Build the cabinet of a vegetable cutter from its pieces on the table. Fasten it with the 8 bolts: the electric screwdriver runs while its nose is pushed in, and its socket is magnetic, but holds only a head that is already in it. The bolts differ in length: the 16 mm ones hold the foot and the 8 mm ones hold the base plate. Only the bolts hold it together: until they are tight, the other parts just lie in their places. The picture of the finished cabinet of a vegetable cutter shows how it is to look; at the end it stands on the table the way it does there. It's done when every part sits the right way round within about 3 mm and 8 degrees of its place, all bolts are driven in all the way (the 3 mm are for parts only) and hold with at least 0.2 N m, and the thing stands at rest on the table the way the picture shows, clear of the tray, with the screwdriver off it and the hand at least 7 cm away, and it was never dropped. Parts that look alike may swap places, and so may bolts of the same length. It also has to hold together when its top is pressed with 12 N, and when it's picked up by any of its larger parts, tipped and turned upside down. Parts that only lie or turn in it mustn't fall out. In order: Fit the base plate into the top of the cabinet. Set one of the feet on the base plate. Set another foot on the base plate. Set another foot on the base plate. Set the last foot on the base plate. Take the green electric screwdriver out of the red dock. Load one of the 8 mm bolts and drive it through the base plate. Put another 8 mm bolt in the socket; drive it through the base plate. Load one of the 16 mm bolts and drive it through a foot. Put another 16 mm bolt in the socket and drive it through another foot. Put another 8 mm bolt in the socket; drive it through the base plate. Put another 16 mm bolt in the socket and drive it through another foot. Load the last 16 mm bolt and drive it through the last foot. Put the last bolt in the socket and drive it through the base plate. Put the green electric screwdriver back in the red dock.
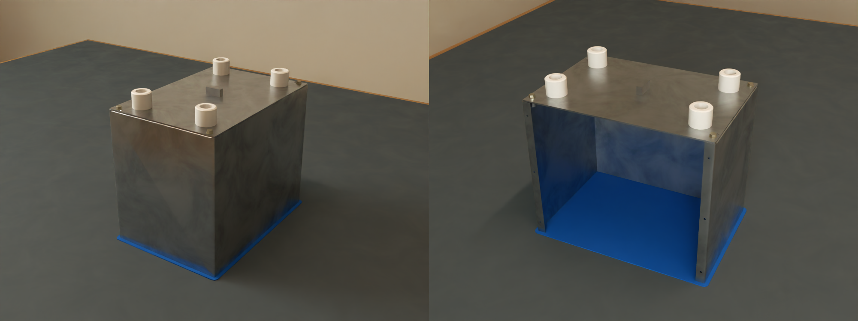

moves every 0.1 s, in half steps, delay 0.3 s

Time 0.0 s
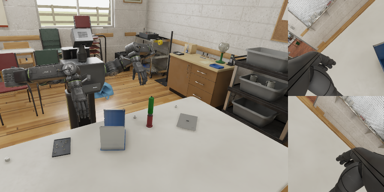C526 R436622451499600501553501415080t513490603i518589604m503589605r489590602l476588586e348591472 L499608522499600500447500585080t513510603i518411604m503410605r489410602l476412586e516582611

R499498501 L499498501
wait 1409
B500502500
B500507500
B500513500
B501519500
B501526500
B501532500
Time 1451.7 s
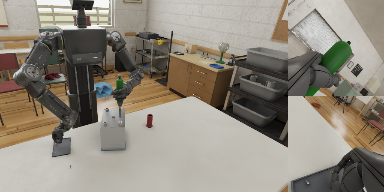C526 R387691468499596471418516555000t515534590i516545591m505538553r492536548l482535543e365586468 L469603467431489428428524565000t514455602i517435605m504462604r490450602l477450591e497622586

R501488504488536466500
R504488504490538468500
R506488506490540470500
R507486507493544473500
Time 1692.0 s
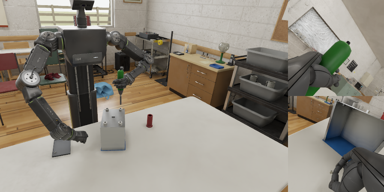C526 R420688474492593537590492542000t515534589i516545591m505538553r491536547l482535543e363596473 L465604507426489433433524570000t513455602i517436605m504462604r490450602l477449591e514602616

R484458502535536498500
R483458500535534498500
R483458503535534498500
R482458502535534498500 L494496500500498500500
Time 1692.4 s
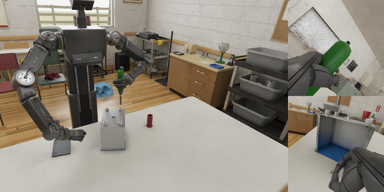C526 R419682475502583555597485520000t515534589i516545591m505538553r491536547l482535543e357596473 L465604507426489433433524570000t513455602i517436605m504462604r490450602l477449591e514602616

R480458503537534500500 L487494499497498503500
R482458502537536500500 L469490495493494507500
R483460506537536500500 L449484489489492511500
R484460504535536498500 L422476482482490516500e443578455
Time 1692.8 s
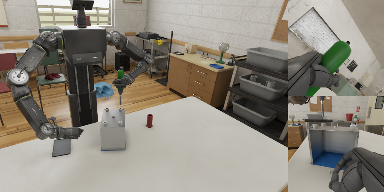C526 R417674475514571569598482498000t515534589i516545591m505538553r491536547l482535543e349595474 L465604506427489433433524570000t513455602i517436605m504462604r490450602l477449591e514603616

R486460506535534498500 L399468477478488520500
R487462504535534498500 L382466474473486524500
R489464506535534498500 L375466473475484526500
R490468507535536498500i500496499 L380474471473484527500m501512494
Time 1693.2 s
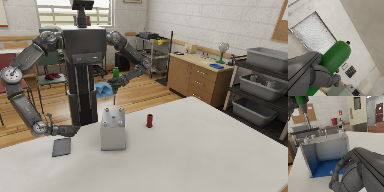C526 R415667476530556578595485474000t515534589i516545591m505538553r491536547l482535543e341594475 L456601504431478431428524565000t513455602i517436605m504462604r490450602l477449591e508610613

R492472509535534498500 L388480474472484526500
R494474509533532498500 L408492477473486524500m501511494e393544426
R497478509527526498500t501505497 L429498481478488520500m501511494
R500484508520520500500 L453502488485492516500
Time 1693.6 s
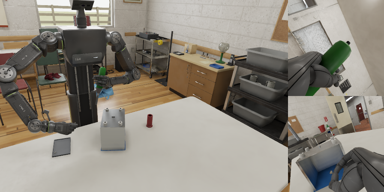C526 R414662476544541580589491456000t515534589i516545591m505538553r491536547l482535543e333592478 L439596499440461430420522556000t513455602i517436605m504462604r490450602l477449591e490627601

R503490508511512500500 L474502495
R503496506506506500500 L489502500496498504500
R501498504
hold
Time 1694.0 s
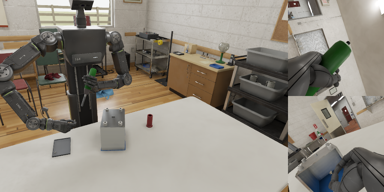C526 R413657477557527577580499440000t515534590i516545591m505538553r491536547l482535543e328592481 L426595495453443433413518546000t513455602i517436605m504462604r490450602l477449591e474633590

hold
hold
hold
hold
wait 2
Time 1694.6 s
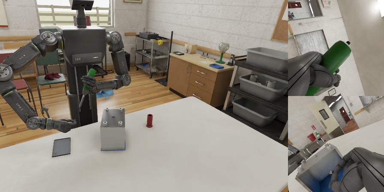C526 R413657477559526577579500439000t515534590i516545591m505538553r491536547l482535543e327592481 L425596495453442433413518545000t513455602i517436605m504462604r490450602l477449591e472634589

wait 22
Ri501497498
hold
L500502500500500500500
R501498501 L496512496
L489530486501496501500
L479552473503492503500
L474564469503490503500
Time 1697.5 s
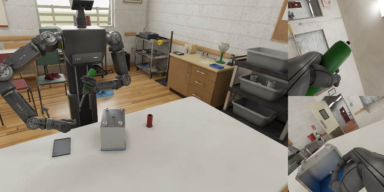C526 R413657477559526577579500439000t515534590i516545591m505538553r491536547l482535543e327592481 L425596495453442433413518545000t513455602i517436605m504462604r490450602l477449591e472634589

L474566469503492503500m501512494
L480554478503494503500
L489534486m501511494
L494516494
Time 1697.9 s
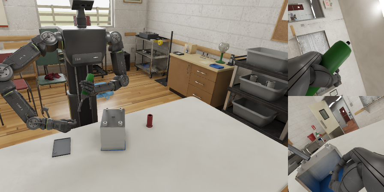C526 R414657477559526577579500439000t515534590i516545591m505538553r491536547l482535543e328592481 L422603491457441432411516543000t513455602i517436605m504462604r490450602l477449591e467634586

L499504499
R500496503
hold
L500498503501500499500
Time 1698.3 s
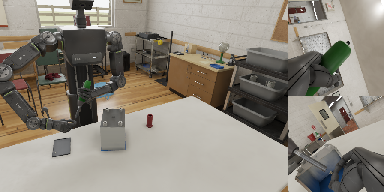C526 R414657477559526577579500439000t515534590i516545591m505538553r491536547l482535543e327592481 L420611488459441430410515540000t513455602i517436605m504462604r490450602l477449591e462634583

hold
hold
L500496503
hold
hold
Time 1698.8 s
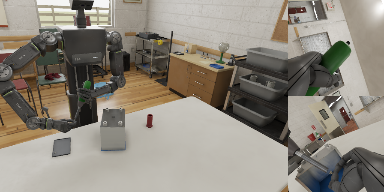C526 R413657477559526577579500439000t515534590i516545591m505538553r491536547l482535543e327592481 L420611487459442430410515540000t513455602i517436605m504462604r490450602l477449591e462635583

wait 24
R500498503501504501500
R500498503504506504500
R499496504506510506500
R500496506504508507500
R500494506504504507500
R500494506503500506500
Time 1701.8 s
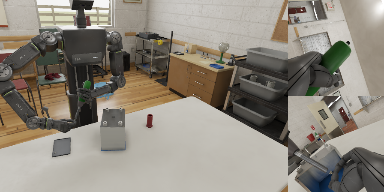C526 R413657477560526576578501438000t515534590i516545591m505538553r491536547l482535543e327591481 L420611487459442430410515540000t513455602i517436605m504462604r490450602l477449591e462635583

R503492506503496503500
R504494504503494503500
R504494504503492503500
R503494506501492504500
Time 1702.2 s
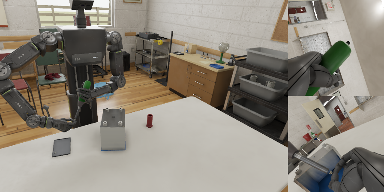C526 R413656478561526575576506436000t515534589i516545591m505538553r491536547l482535543e325590481 L420611488459442430410515540000t513455602i517436605m504462604r490450602l477449591e462635583

R501494504499498501500
R500496506499502499500
hold
R499498504500500500500
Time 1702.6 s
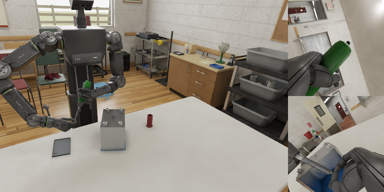C526 R414655478558526577579508439000t515534589i516545591m505538553r491536547l482535543e326589480 L420611487459442430410515540000t513455602i517436605m504462604r490450602l477449591e462635583

R500498503
hold
hold
hold
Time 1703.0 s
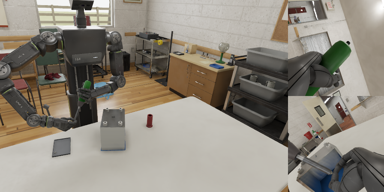C526 R414655478558526577578508438000t515534589i516545591m505538553r491536547l482535543e326589481 L420611488459442430410515540000t513455602i517436605m504462604r490450602l477449591e462635583

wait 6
Rt501504498
hold
Lm501510495
hold
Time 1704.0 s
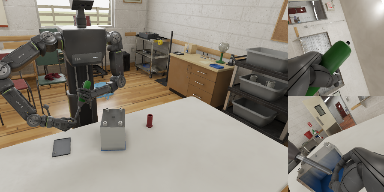C526 R414655478558526577578508439000t515534589i516545591m505538553r491536547l482535543e326589480 L420611487459442430410515540000t513455602i517436605m504462604r490450602l477449591e462635583

Lm501511494
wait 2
R501496504
hold
R501494504
R501496504
hold
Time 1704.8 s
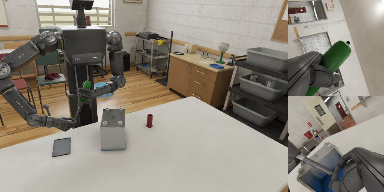C526 R414655478558526577578508439000t515534589i516545591m505538553r491536547l482535543e326589480 L420611487459442430410515540000t513455602i517436605m504462604r490450602l477449591e462635583

hold
hold
R501498504
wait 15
Lm501510495
hold
hold
Lm501511494
hold
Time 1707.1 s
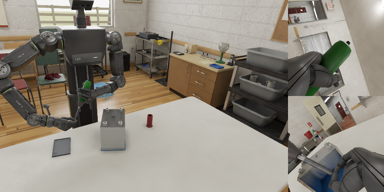C526 R414655478558526577578508439000t515534590i516545591m505538553r491536547l482535543e326589480 L420611487459442430410515540000t513455602i517436605m503462604r490450602l477449591e462635583

hold
Lm501510495
hold
hold
Lm501511494
Lm501512494
Lm501511494
hold
hold
Lm501510495
hold
hold
Lm502512493
Lt500475486l500501500
Lm502513493
Lm502514492
Lm502511494
Lt500474485m501510495l501502500
hold
hold
hold
Lm501511494
hold
Lm501512493
Lm502513492
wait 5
Rt501504498
Rt500502499i500499499 Lm502511494
Rt500499500i500501500
hold
Rt500498500i500502500
Rt500497500i500503500 Lm502512493
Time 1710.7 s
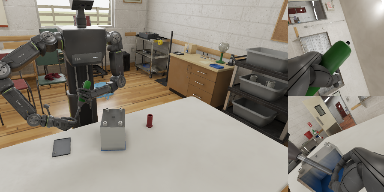C526 R414655478558526577578508439000t515534590i516545591m505538553r491536547l482535543e326589480 L420611487459442430410515540000t513455602i517437605m503464604r490450602l476450591e462635583

R500500503t500496500i500505500m500500501r500500501l500500501
Rt500496500i499504500m500499504
Rt500497501m500498506r500498505l501498504 Lm501510494
Rt499498501m500499506r500499503l500499503
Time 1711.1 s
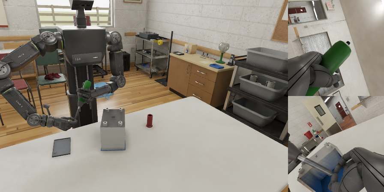C526 R414655478558526577578508439000t515532590i516548591m505538553r491536547l482535543e326589480 L420611487459442430410515540000t513455602i517437605m503464604r490450602l476450591e462635583

Rm500500505l501498503
Rm500500504r500500502l501499502 Lm501509495
Rl501499502
R500498500 Lm501510495
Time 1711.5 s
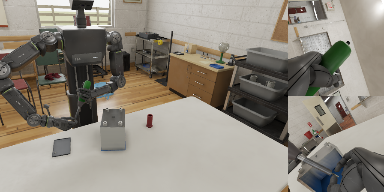C526 R414655478558526577578508439003t515528590i515551591m505537559r492534551l482533547e326589480 L420611487459442430410515540000t513455602i517437605m504464603r490450602l476450591e462635583

R499498499r500500502l500500501 Lm501512493
R491500492l500500501 L501496504
R484500485499500501500t500498500i499502501r500500502 L503494506m501510494
R477502475497504506500t500493500i499508500 L506486508m501508496
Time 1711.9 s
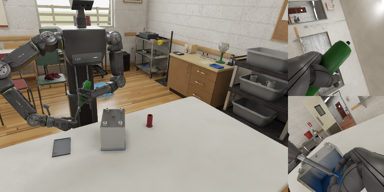C526 R414655478558526577578508439003t514528591i515551591m505536562r492534553l482532549e326589480 L420611487459442430410515540000t513455602i517437605m504463604r490450602l476450591e462635583

R474504472496508513500t499487500i498513500l500501501 L509476511m501509496
R474506475495514523500t498485501i498516500 L516464513503504497500m501511494
R474508480490518530500t498485506i498517507 L524456513507506493500m502512493e540496517
R474512486489522537500t499484511i499517513 L540450500511512486500m501511494
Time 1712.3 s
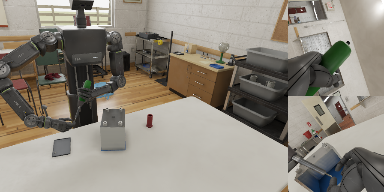C526 R412655476558527577578509438007t514526591i515554592m505536562r492534555l482532549e326588480 L420610488459442430410515540000t513455602i517437605m504464603r490450602l476450591e463635583

R476514487488524538500t500486511 L555450484517518480500m501509495
R474518489488526541500 L570458460522522474500m501509496
R474522489488526541500 L584466437527526470500
R472526492488526541500 L591480421528528469500
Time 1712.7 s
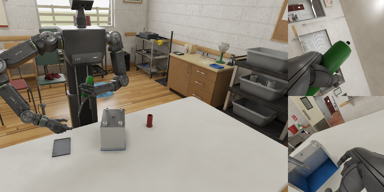C526 R407658471560541569568518430040t513504599i512578602m505536562r492534555l482533550e321583481 L424603488454447429412517545000t513455602i517437605m504464604r490450602l476450591e468634586

R470530493488526541500 L593490414529528467500e599448462
R472532495488524541500 L581504423528526469500
R470534496486524543500 L567516437525524471500
R470536496486524543500 L548524457520518477500m501511494
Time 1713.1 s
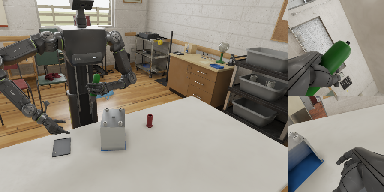C526 R403662468558559557552528419047t513498604i512580605m505536562r492534555l482533550e318578482 L437599478436466431423522560000t513455602i517437605m504463604r490450602l476450591e482630585

R472538497488526544500 L531528474515512484500
R475538500489526543500 L517522489510506490500m501510494
R477540500489524543500e527516484 L508516497m501509495
R479540502488524541500 Lm501510494
